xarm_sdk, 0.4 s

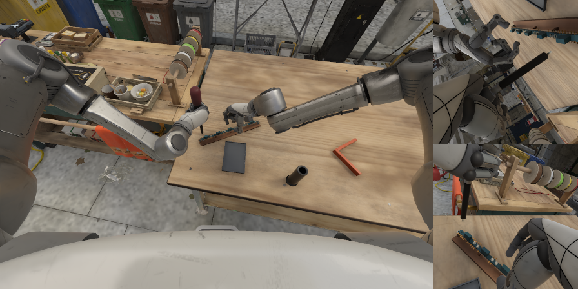R 586 -63 76, -15 17 -97, 79 62 -1, 21, tips 15 25 122, 17 77 124, 6 47 80, -11 44 71. L 617 94 187, 94 31 -15, -31 95 5, 0, tips 23 -67 114, 23 -45 68, 6 -43 69, -11 -40 63. Base. Head 0 58. Camera 126 0 681, 52 0 -85, 0 -100 0
right.set_servo_cartesian([586.2, -62.6, 76.5, -179.3, -13.3, 127.9])
right.set_gripper_position(172)
right.move_thumb(15.4, 24.8, 122.3)
right.move_index(17.0, 76.7, 124.0)
right.move_middle(6.4, 47.3, 80.0)
right.move_ring(-10.9, 43.7, 71.3)
left.set_servo_cartesian([617.3, 94.3, 186.5, 160.0, 80.8, 178.2])
left.set_gripper_position(0)
left.move_thumb(23.0, -66.6, 113.8)
left.move_index(22.6, -45.2, 68.3)
left.move_middle(6.2, -43.0, 69.2)
left.move_ring(-10.5, -39.8, 63.3)
base.move(0.0, 0.0, 0.0)
head.move(0.0, 58.1)

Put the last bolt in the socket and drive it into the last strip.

right.set_servo_cartesian([606.0, -61.6, 53.3, -180.1, -15.1, 112.3])
right.set_gripper_position(171)
right.move_thumb(15.0, 24.9, 122.7)
right.move_index(16.8, 76.7, 124.0)
right.move_middle(6.4, 47.3, 80.1)
right.move_ring(-10.9, 43.3, 70.7)
left.set_servo_cartesian([617.0, 97.1, 169.4, 149.3, 81.7, 168.4])
left.move_thumb(24.0, -70.8, 111.1)
left.move_index(22.8, -46.2, 64.5)
left.move_middle(6.4, -50.2, 63.5)
left.move_ring(-11.5, -47.7, 58.2)
base.move(0.1, 0.1, 0.0)
